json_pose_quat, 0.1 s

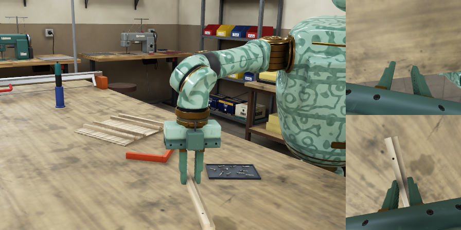R 618 -486 113, 0 0 -100, -20 98 0, 19. L 610 87 97, -1 0 -100, -94 -33 0, 34. Base. Camera 1312 -478 439, -96 -7 -26, -7 100 2
{"right": {"position": [0.618, -0.486, 0.113], "rotation": [0.000, 0.102, -0.995, -0.002], "gripper": 0.019}, "left": {"position": [0.610, 0.087, 0.097], "rotation": [0.001, 0.816, -0.578, -0.003], "gripper": 0.034}, "base": [0.000, 0.000, 0.000]}

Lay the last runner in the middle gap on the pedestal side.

{"right": {"position": [0.619, -0.487, 0.124], "rotation": [0.001, 0.102, -0.995, -0.002], "gripper": 0.000}, "left": {"rotation": [0.001, 0.816, -0.577, -0.003]}}
